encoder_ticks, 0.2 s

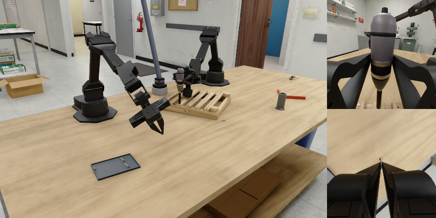R joints -8 26 83 29 63 3, 570 -449 96, 23 40 -89, 32 83 46, 2. L joints 67 32 98 2 -44 -2, 314 -121 173, 41 -91 7, -91 -41 0, 35. Camera 1199 -960 512, -71 59 -37, 64 77 0
1962,2338,2995,2376,2768,2080,2,2813,2412,3161,2072,1548,2029,35

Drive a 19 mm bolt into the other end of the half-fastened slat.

1978,2330,3007,2407,2757,2100,0,2813,2412,3161,2072,1548,2029,25
